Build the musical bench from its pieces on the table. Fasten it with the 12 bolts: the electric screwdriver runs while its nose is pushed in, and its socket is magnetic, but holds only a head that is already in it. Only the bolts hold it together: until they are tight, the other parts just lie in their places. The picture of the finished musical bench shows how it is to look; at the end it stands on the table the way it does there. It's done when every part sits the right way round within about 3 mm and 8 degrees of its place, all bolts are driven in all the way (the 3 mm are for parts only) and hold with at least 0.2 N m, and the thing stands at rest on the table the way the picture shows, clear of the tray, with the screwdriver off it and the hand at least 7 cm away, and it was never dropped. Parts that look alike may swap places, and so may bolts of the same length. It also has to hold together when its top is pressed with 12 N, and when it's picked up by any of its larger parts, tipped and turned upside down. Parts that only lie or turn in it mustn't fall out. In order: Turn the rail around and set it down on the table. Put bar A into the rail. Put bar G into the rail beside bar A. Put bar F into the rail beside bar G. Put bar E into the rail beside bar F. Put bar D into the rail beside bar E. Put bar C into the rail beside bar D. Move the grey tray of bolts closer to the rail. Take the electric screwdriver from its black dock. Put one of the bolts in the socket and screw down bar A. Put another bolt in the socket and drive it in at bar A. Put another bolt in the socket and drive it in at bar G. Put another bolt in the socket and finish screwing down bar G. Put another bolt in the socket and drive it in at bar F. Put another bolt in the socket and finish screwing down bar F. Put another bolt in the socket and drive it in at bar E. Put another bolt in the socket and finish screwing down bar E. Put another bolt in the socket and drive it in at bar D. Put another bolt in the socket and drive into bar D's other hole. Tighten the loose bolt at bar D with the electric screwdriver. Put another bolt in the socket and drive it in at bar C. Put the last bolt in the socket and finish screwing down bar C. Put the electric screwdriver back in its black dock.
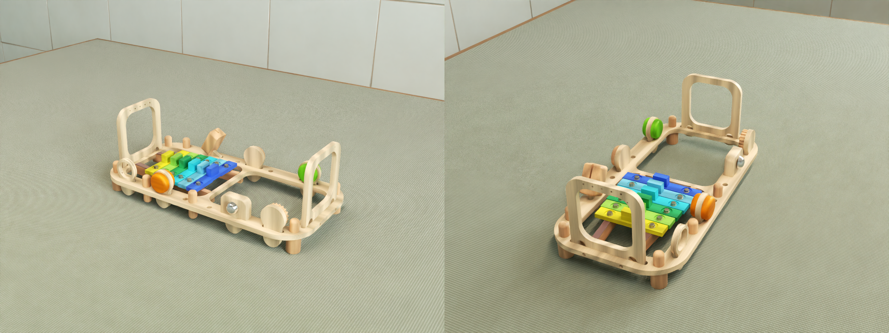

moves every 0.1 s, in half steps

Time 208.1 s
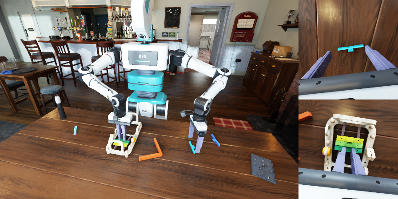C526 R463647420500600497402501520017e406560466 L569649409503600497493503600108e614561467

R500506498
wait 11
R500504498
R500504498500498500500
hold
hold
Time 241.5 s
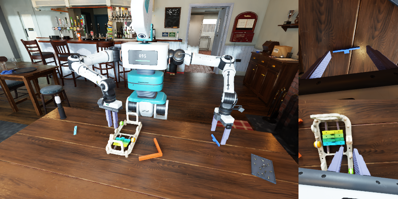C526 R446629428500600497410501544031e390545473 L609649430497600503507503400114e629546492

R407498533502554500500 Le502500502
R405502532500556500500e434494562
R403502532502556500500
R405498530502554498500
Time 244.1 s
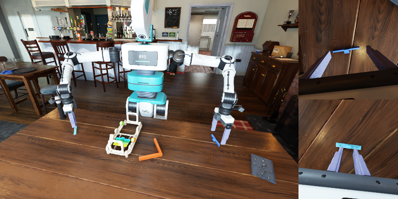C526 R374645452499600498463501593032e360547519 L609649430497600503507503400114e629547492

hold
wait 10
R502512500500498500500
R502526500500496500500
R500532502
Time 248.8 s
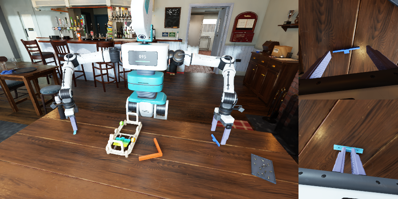C526 R374652452499600498462501592017e361549517 L609649430497600503507503400114e629547492

R509456497
R519444497500498500500
R534434492502484500500
R555430487502466498500
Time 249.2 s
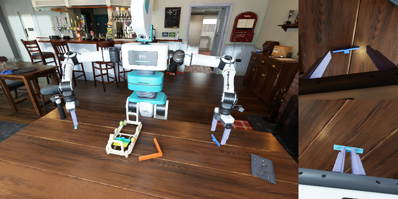C526 R380639450499600498453501588017e360546519 L609649430497600503507503400114e629547492

R574448482502452498500e507482471
R587474477500444500500
R596494474500440500500
R598502474500438500500e524500433
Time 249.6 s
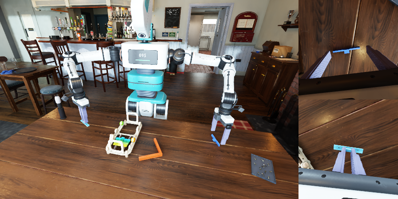C526 R401634445500600498420501560017e363544510 L609649430497600503507503400114e629546491

R598500472500442500500
R599500470500446498500
R599500470500454498500
R598502474498464500500e547500429
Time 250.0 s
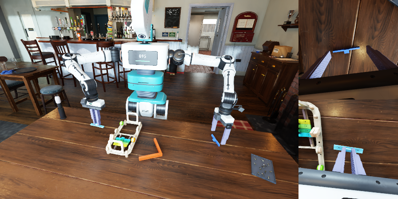C526 R423634439500600499403501525017e371545493 L609649430497600503507503400114e629546492

R598500474498480500500
R599498477
R600498475500500498500
R598500472
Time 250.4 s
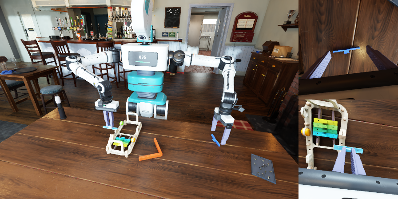C526 R445634433500600498402501519017e384546478 L609649430497600503507503400114e629547492

R596508474e572508446
R592520475
R572530480
R547534488
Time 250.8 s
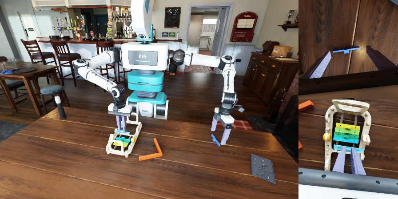C526 R463639428500600499402501520017e400550467 L609649430497600503507503400114e629546492

R523522494
R506508499
R500502500
hold
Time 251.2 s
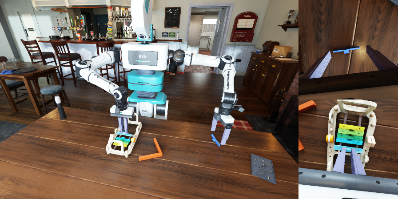C526 R465641428501600498402501520017e403552466 L609649430497600503507503400114e629546492

hold
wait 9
R500508498502498500500
R498518498
R498524498
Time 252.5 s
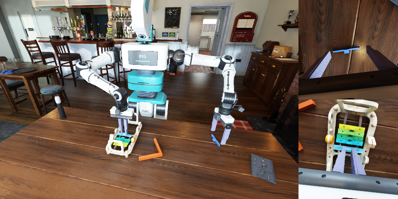C526 R465643428501600499402501519017e403553466 L609649430497600503507503400114e629546492

R499524496500500500500
R501518496
R500510498
R500504500
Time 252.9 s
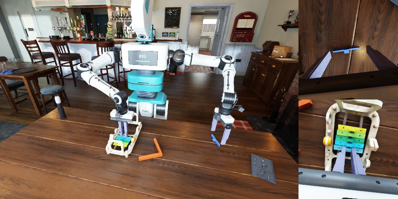C526 R465647427501600499402501519017e404555466 L609649430497600503507503400114e629546492

R500504500
hold
R498504498
hold
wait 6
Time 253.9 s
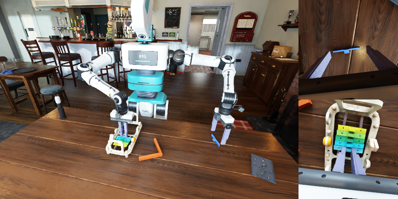C526 R465647427501600499402501519017e404556466 L609649430497600503507503400114e629546492

hold
hold
hold
hold
hold
hold
R496504497
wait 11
R498504500500500500515
R498504500500500500510
